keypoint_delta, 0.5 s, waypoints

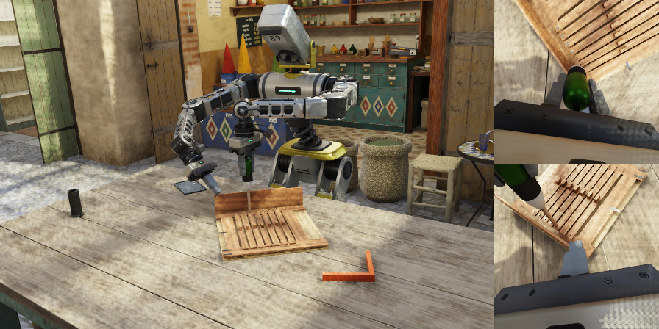R -138 575 1530, 57 70 -43, -60 0 -80, 0. L -31 504 1514, 0 100 0, -60 0 -80, 36. Base. Camera 677, -2 30 95, 100 6 0

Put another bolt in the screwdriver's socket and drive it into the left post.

R500502499500502503500502503 L500508498506501509494500494 B500500500
